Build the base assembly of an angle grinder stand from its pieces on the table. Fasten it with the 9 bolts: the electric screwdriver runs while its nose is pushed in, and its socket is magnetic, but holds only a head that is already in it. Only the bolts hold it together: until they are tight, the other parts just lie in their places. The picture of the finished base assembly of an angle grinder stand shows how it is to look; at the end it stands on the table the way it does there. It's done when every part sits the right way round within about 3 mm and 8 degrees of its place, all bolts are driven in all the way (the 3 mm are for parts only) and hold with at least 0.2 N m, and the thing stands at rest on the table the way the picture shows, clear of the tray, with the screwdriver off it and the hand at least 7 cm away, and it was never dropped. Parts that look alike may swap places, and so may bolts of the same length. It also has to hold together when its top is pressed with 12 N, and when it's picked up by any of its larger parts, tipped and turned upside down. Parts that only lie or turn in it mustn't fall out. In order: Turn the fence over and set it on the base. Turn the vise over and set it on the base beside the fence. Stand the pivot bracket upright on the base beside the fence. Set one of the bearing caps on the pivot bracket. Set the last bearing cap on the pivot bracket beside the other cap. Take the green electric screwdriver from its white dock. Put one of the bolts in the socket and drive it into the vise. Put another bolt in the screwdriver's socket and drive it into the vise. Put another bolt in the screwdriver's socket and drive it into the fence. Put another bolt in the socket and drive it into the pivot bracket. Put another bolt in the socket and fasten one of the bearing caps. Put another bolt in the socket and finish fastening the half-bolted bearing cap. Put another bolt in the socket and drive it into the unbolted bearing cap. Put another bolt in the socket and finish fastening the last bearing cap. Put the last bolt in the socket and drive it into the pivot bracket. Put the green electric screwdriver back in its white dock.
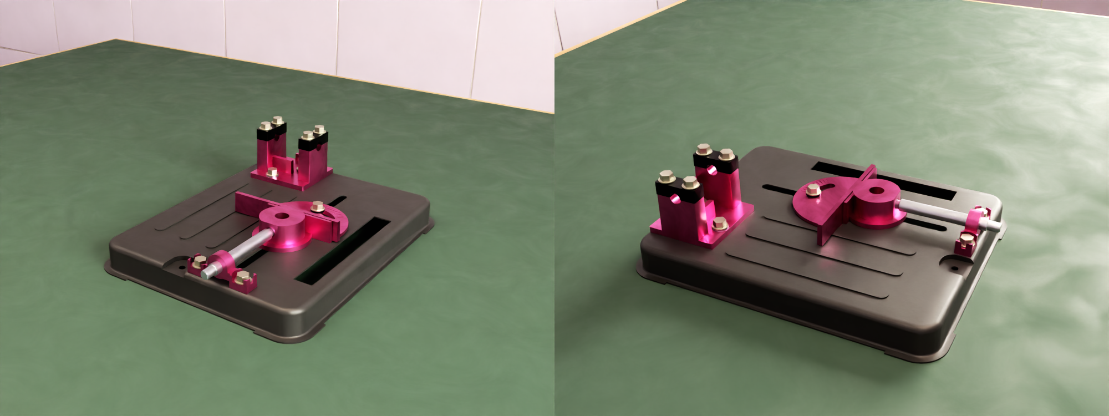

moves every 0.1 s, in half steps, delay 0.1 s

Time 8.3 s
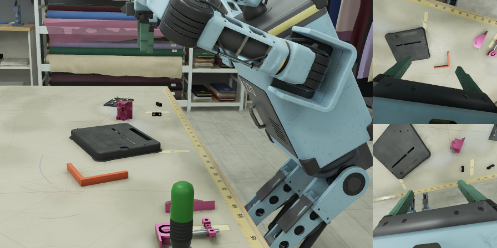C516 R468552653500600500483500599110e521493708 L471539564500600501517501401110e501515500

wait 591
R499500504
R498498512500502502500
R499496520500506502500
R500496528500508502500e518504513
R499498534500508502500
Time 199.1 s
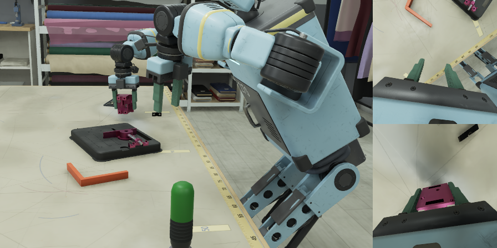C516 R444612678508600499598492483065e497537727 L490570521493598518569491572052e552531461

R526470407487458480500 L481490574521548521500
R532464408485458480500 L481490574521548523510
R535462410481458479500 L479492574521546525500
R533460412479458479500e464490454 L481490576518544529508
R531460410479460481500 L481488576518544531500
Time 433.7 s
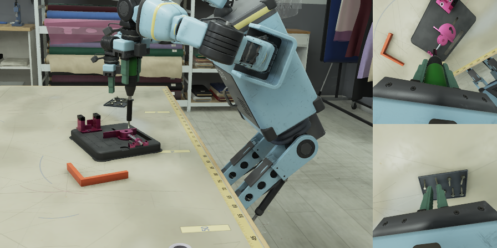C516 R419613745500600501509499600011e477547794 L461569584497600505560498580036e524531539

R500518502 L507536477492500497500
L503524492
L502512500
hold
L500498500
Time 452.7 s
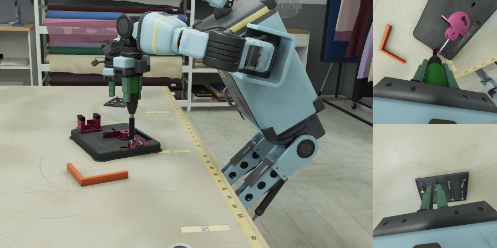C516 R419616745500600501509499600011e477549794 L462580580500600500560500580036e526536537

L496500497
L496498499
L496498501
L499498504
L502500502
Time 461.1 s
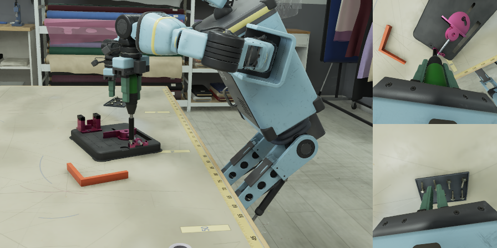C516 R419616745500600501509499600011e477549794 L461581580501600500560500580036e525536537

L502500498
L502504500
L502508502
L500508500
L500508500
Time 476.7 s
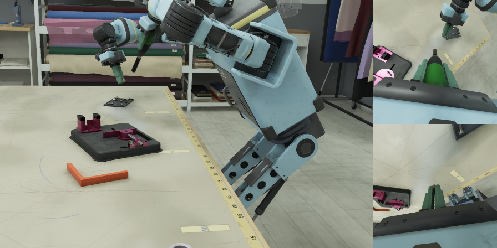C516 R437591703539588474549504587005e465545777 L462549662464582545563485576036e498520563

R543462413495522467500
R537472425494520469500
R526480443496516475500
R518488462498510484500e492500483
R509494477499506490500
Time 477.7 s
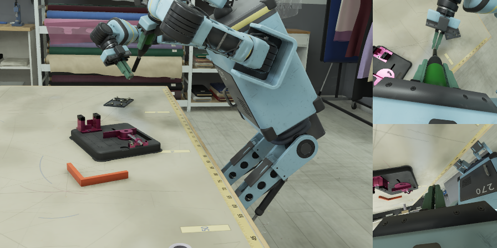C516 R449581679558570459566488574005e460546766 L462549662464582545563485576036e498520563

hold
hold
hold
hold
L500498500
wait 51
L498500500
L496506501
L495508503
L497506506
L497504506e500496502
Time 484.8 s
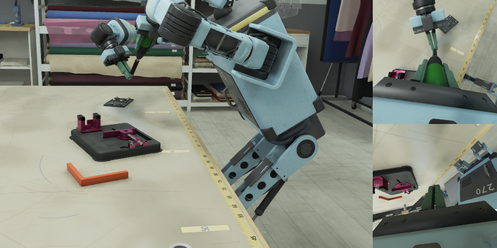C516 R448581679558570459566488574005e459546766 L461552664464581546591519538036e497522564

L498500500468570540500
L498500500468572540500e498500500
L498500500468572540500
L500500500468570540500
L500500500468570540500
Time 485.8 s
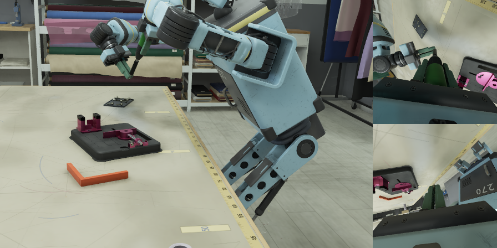C516 R448582679558570459567488574005e460546766 L460553664464581546526556421036e495524565

L500496500500500502500
hold
hold
hold
hold
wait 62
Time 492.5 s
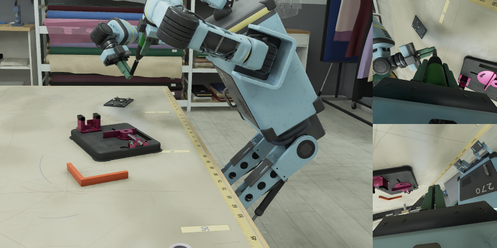C516 R448581679558570459566488574005e459547766 L460553664464581546525556421036e495524565

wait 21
R500502500500500500514
R500502500500500500506
R500500500
R497492504
R491486509
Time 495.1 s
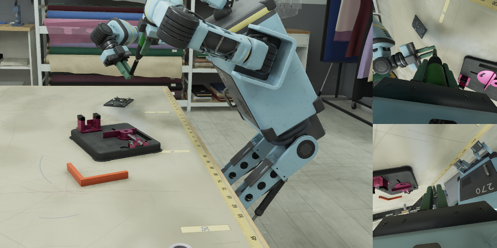C516 R448581680558570459566488574011e459547766 L460553664464581545525556421036e495524565

R483482520501498504500 L501498496
R479486533501496506500 L502498488498500498500
R480496552502494512500e512484526 L507502469495500495500
R480510570503492519500 L507506449491500495500
R482524584506488525500 L509514426487500490500
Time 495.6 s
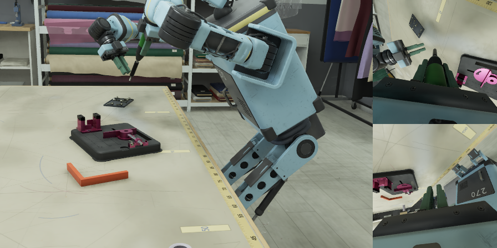C516 R443578689554575461565492576011e461544769 L461553659465583543527553419036e497524563

R486540595510484530500 L509524408484500486500
R486542597510482530500 L513522397482500485500
R486544597510480530500e536498556 L516520389480500485500
R487544593510480530500 L516520387480500485500e551510453
R489542593512482530500 L516520387480500485500
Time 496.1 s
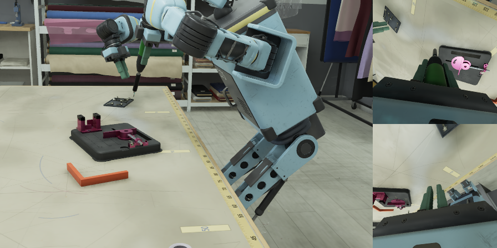C516 R439589715537589475553502585011e469544784 L464559633477593529532535412036e507528551

R486542595514482528500 L518518391480500485500
R482544598514480526500 L518520391480500483500e545510468
R480542596514480526500 L513522393480500485500
R482542596514480526500 L514526391480500485500
R485544587513482522500 L514528401482500485500
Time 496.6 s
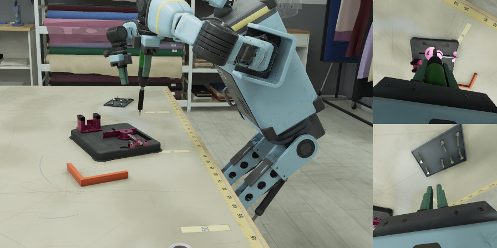C516 R434601741515598491535503593011e481545798 L469566603491599512536514408036e520531541

R487546573512484518500 L512528415484500488500e531510482
R489548551510488514500 L509532437487500490500
R492544529507494509500 L504532458491500495500
R498536514 L501530480
R499520506 L499518496
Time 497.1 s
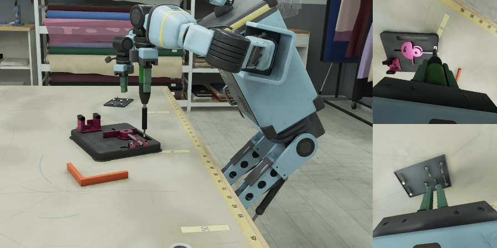C516 R432613756503600500525499597011e489548804 L471574585500600500536500407036e528535536

R500510502 L500508502
hold
hold
hold
hold
hold
hold
hold
hold
hold
hold
hold
hold
hold
hold
hold
hold
L500498500
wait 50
L502500502
L504502503
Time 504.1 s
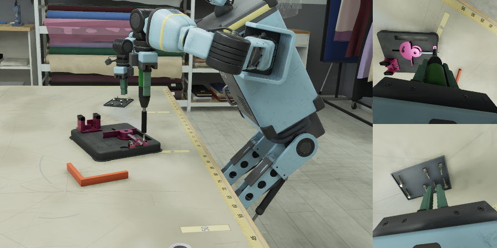C516 R431615756503600500525499597011e489548804 L471576585499600500536500407036e528537536

L504504503
L502506500
L500506500
L500504500
hold
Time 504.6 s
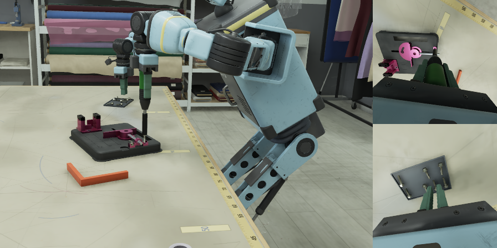C516 R431615756503600500525499597011e489548804 L471578585499600500536500407036e529537536

L500500500
hold
hold
L502498500
hold
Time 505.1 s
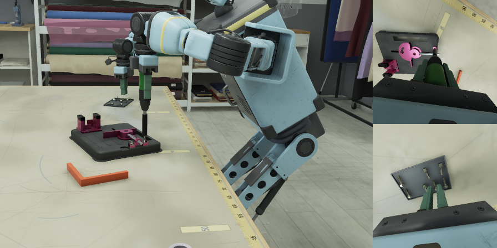C516 R431615756503600500525499597011e489548804 L471579585500600500536500407036e529538536

L502500502
hold
L498500502
hold
L498498500
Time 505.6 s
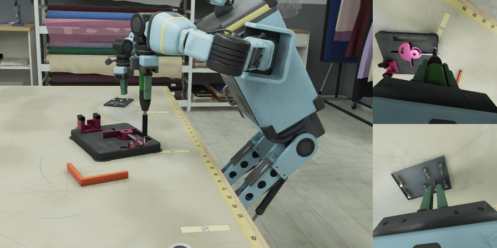C516 R431615756503600500525499597011e489548804 L471579586500600500536500407036e529538536

L498498498
L500498498
L502500500500500500500
L502504500
L500508500
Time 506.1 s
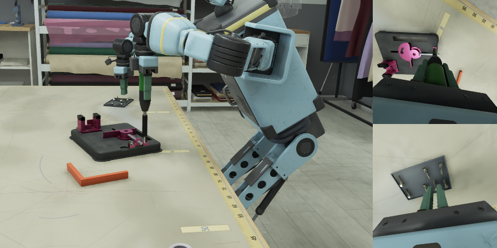C516 R431615756503600500525499597011e489548804 L471580585500600500536500407036e529538535

L500508500
L500508500
L500508500
L500506500
L500504500
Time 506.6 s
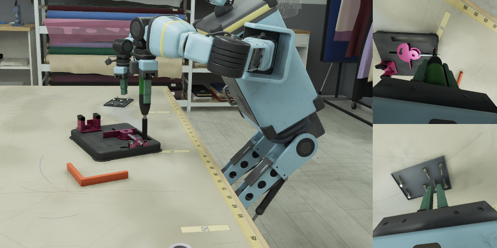C516 R431615756503600500525499597011e489548804 L471583585500600500536500407036e529539535

L502506500
L502508500
L500508500
L500498500
hold
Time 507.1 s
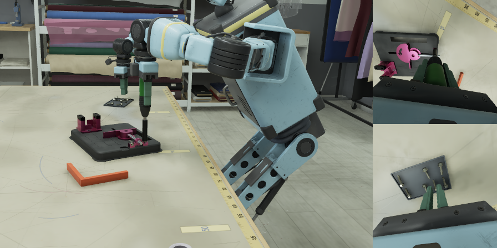C516 R432615756502600500525499597011e489548804 L472584586500600500536500407036e529540535

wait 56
L500502500
L500506500
L500512500
L500516500
L500516500
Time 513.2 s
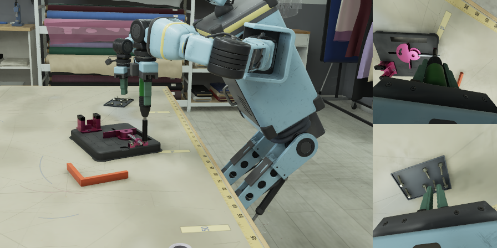C516 R432615756503600500525499597011e489548804 L471584586500600500536500407036e529540535

L500514500
hold
L500516498
hold
hold
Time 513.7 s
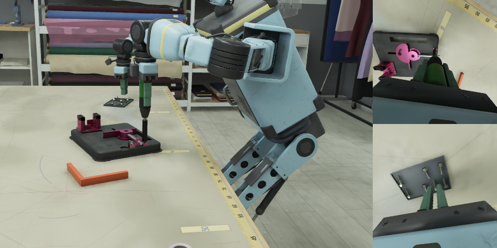C516 R432615756502600500525499597011e489548804 L471585586500600500536500407036e529540535

L500516498
hold
hold
L500516500
hold
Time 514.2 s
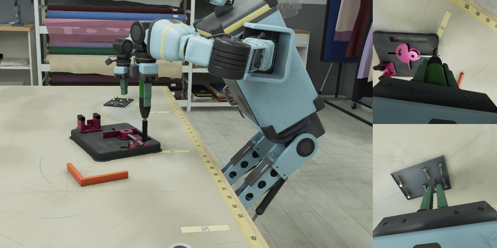C516 R432615756503600500525499597011e489548804 L472585586500600500536500407036e529540535

L500516500
hold
L500516500
hold
L500516500
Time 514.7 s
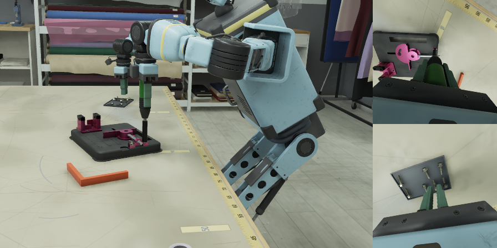C516 R432615756502600500525499597011e489548804 L471585586500600500536500407036e529540535

hold
L500516498
hold
L500518500
L500518500
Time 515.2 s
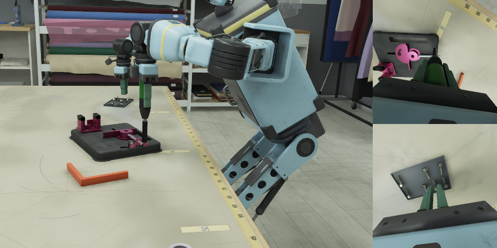C516 R432615756502600500525499597011e489548804 L471586586500600500536500407036e529540535

hold
L500518498
L500520498
hold
hold
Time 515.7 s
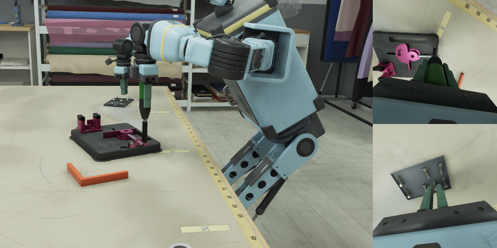C516 R432615756502600500525499597011e489548804 L472586586500600500536500407036e529541535

hold
hold
hold
hold
hold
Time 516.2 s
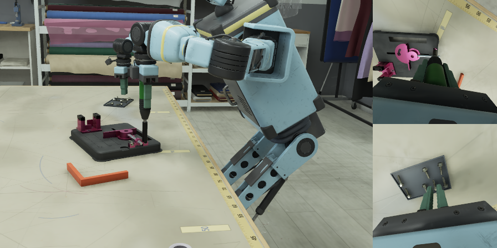C516 R432615756502600500525499597011e489548804 L472586586500600500537500407036e529541535

hold
hold
hold
hold
hold
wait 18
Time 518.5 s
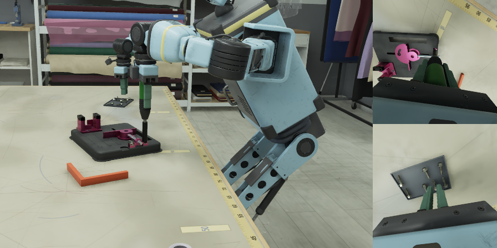C516 R432615756502600500525499597011e489548804 L472586586500600500536500407036e529541535

hold
hold
R500506500 L500514500
R500512500500496500500 L500510500
R500520498502494502500 L500502500
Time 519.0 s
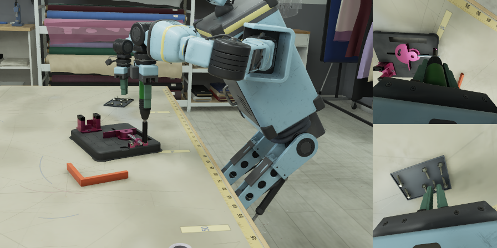C516 R432616756502600500525499597011e489549804 L472586586500600500536500407036e529541535

R498528498502494502500 L502490500
R500530498500494502500 L504474503
R500524500500496502500 L503458507
R502516500500498502500 L502446516502500500500
R500510500500498500503 L498446528505500505500
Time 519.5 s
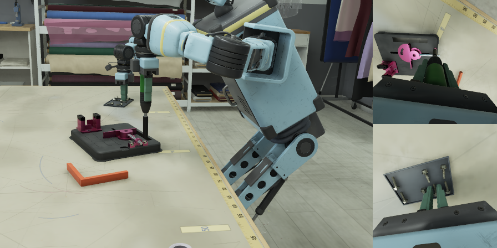C516 R432622756501600501520499598011e489551804 L472579587500600500536500407036e528539535

L491450549509500507500e478474513
R500500500500500500493 L485454573511500508500
L481460588513500510500
R502504502500500500489 L482468596517500510500
L484468599516500512500e457482530
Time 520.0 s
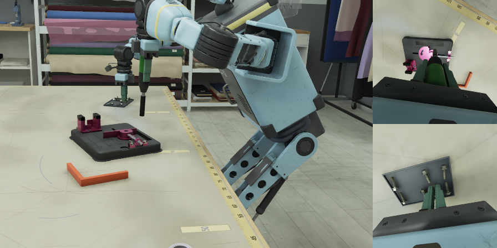C516 R432623756501600501519499598005e489550803 L469567604492599510536512407036e520533540

Re500506502 L490464600516500512500
L492460598516500512500
R500500500 L486458599516500512500
R502494498 L482466598516500512500
R503482492498502498500 L477462602516500512500
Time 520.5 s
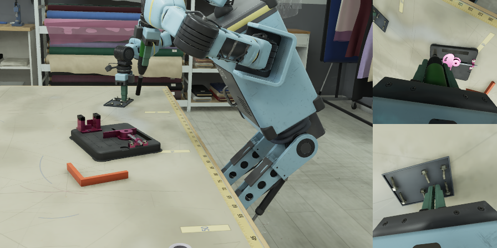C516 R432623756501600501519499598005e489551804 L465558631481595524534529411036e508528550

R505468477497506495500 L480468596516500512500e459480549
R510458459494508489500 L485478589514502512500
R513454439488510484500 L488494569511500510500
R513454421485514478500 L488510553509500505500
R515456411486518474500 L489516533
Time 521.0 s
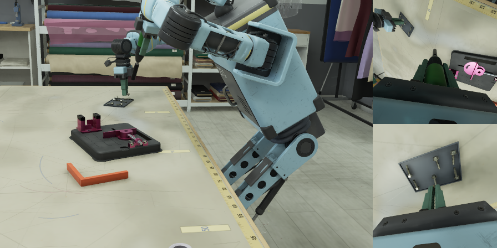C516 R434613745510599494526503596005e486549802 L460553655472589535530543415036e497524563

R517460408486518472500 L491516517
R520462404486518472500 L495510505
R522462400486518472500e458498454
R523464398486518470500
R521466400486518470500
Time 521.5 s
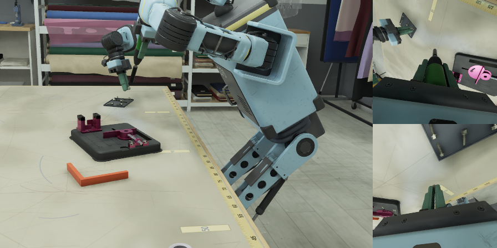C516 R439602719533592478544506590005e474548790 L459556658472589537530545416036e494526566

R523472398486518468500
R521470394488518468500e464506442
R521474396488516468500
R521478396489516466500
R522486404491514466500
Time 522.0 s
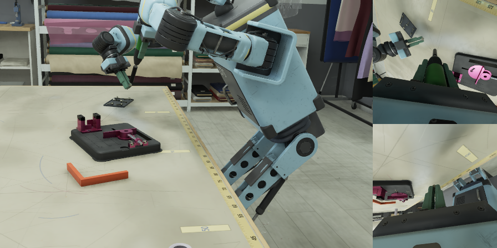C516 R445594690554575462559499581005e464551774 L459556658472589537530545415036e494526566

R520488414492512471500
R515490438493510477500e485512462
R508492459496506485500
R503496478499504492500
hold
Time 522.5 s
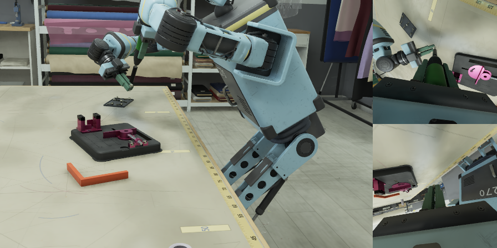C516 R449591672565560453564489576005e459555761 L459556658472589537530545416036e494526566

hold
hold
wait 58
L502504502
L503510505
L503510507
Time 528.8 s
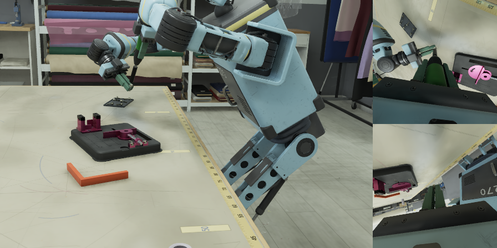C516 R449591672565559453564489576005e459556761 L459556658472589537530545416036e494526566

R500498500 L499504504
L498502502
L500504502
L500504502
L498502500
